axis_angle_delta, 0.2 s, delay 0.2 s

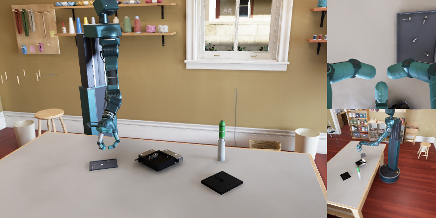R 531 -394 883, 7 -19 -98, -39 90 -20, 20, tips 0 -18 136, 15 9 136, -16 9 136. Base. Camera 1762 -1185 1548, -68 67 -30, 71 71 -3

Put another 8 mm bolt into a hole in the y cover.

position: -0.8 0.2 -1.1; rotation: 0.44 0.75 0.49 3.1; gripper: 1.9; thumb: 0.0 0.0 0.0; index: 0.0 0.1 0.0; middle: 0.0 0.0 0.0
base: 0.0 0.0 0.0
